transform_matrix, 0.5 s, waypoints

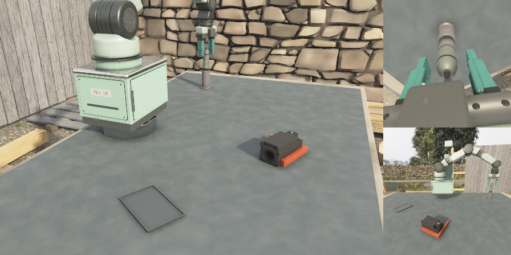R 78 575 177, 1 -1 -100, -40 -92 0, 58. Camera 638 -919 476, -36 84 -40, 92 39 -1
matrix: 0.917 -0.400 0.013 0.078 -0.400 -0.917 -0.011 0.575 0.016 0.004 -1.000 0.177; gripper: 0.058

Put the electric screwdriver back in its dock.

matrix: 0.916 -0.400 0.016 0.079 -0.400 -0.916 -0.003 0.575 0.016 -0.004 -1.000 0.221
